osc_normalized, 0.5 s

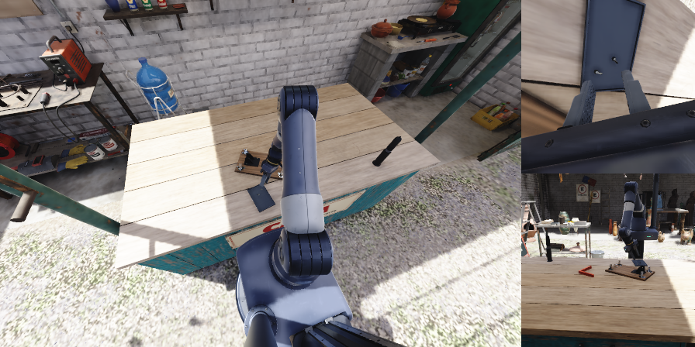R 458 -35 832, -25 41 -88, -55 69 48, 36. Base. Camera 10 131 1604, 54 -18 -82, -31 -95 0

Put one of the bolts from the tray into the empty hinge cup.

[-0.006, -0.035, 0.003, 0.056, 0.341, -0.431, 0.34, 0.000, 0.000, 0.000]
